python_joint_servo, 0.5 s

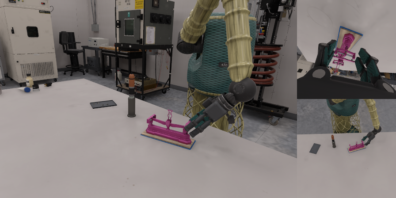R joints 130 -15 14 106 136 56 158, 651 -141 83, -12 -64 -76, 98 -20 0, 67. Torso joints 604. Camera 1378 -160 429, -92 -22 -32, -24 97 3
arm.servo_j([2.270, -0.254, 0.246, 1.842, 2.375, 0.982, 2.752])
arm.gripper.move(0.067)
torso.move(0.604)

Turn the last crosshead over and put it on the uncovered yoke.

arm.servo_j([2.275, -0.283, 0.231, 1.854, 2.358, 0.946, 2.804])
arm.gripper.move(0.061)
